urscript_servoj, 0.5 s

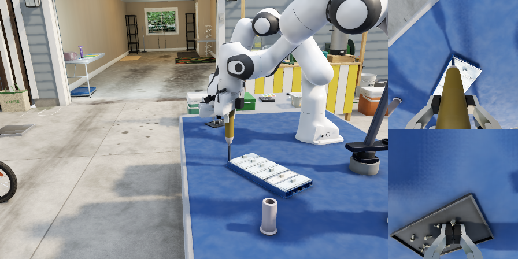R joints -11 32 -18 130 28 21 -143, 494 -638 780, 0 0 -100, 100 -1 0, 2. L joints 26 25 21 104 -12 52 19, 513 -97 969, 0 0 -100, -55 -83 0, 35. Camera 710 1047 1322, -5 -94 -33, -100 6 -3
servoj([-0.1883, 0.5616, -0.3189, 2.2776, 0.4950, 0.3644, -2.4889]) # right
rq_move(249) # right
servoj([0.4602, 0.4419, 0.3670, 1.8215, -0.2013, 0.9144, 0.3312]) # left
rq_move(144) # left

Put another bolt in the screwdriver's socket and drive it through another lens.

servoj([-0.2181, 0.3545, -0.3421, 2.2763, 0.4514, 0.6776, -2.4811]) # right
rq_move(241) # right
servoj([0.4442, 0.3686, 0.3835, 1.7395, -0.1591, 1.0620, 0.2937]) # left
rq_move(176) # left
